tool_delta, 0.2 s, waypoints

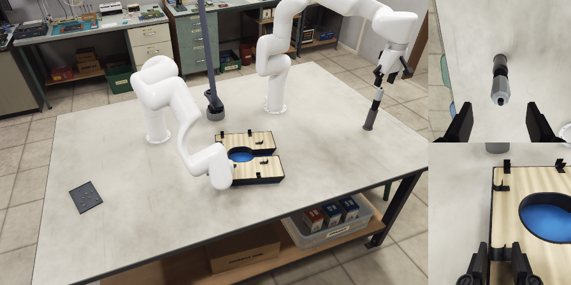R -22 855 880, -2 55 83, 100 1 2, 29. L 719 658 1169, 0 100 0, -95 0 -33, 62. Camera 923, -4 64 77, 100 6 0

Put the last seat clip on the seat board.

R501499497500499500499 L500500500500500500500
